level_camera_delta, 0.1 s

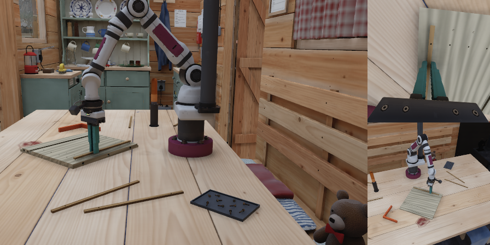R -304 356 1122, 0 100 1, -83 0 56, 8. Camera 1149, 1 22 98, 100 -2 0

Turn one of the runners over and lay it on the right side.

R500504500500500500492
